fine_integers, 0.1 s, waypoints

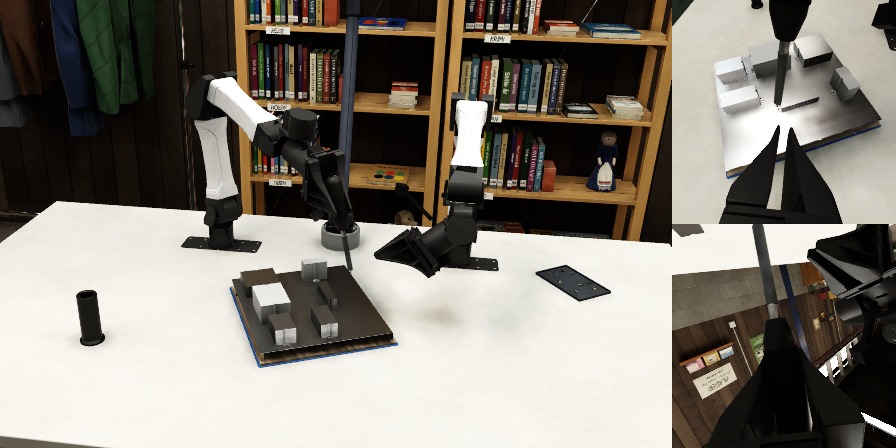R 355 43 239, 73 66 -19, -65 75 8, 33. L 349 126 147, 14 -78 -60, -98 -1 -21, 10. Camera 1689 209 791, -91 -12 -40, -14 99 2
35474,4329,23883,-5735,17081,5884,3260,34857,12553,14740,16503,-18171,10298,1025

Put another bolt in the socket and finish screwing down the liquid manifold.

37620,4526,20760,-7446,18448,5186,2265,34803,13002,14944,16474,-18204,10150,1025
